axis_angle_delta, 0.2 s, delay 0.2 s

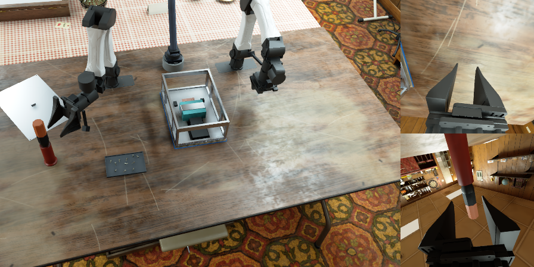R 391 -540 887, 62 -79 -1, 79 62 0, 62. L 293 299 847, 0 0 -100, 0 100 0, 39. Camera 1401 -410 2071, -58 25 -78, 29 95 9

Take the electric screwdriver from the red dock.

right position: 0.1 -0.3 0.0; rotation: -0.03 -0.08 -1.00 0.3
left position: -0.1 0.0 0.0
